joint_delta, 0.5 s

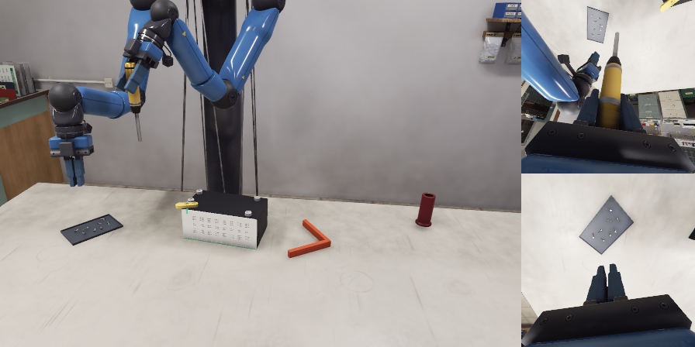R joints 5 27 81 3 -101 -19, 619 -252 174, 14 5 -99, -26 97 1, 8. L joints -36 31 116 -1 -108 1, 539 -118 420, 51 -35 -78, 57 82 0, 34. Torso joints 735. Base. Camera 1505 342 609, -91 -10 -39, -11 99 1

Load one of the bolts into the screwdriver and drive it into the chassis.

R501500500500500499501 L499501500499499500490 B500501500
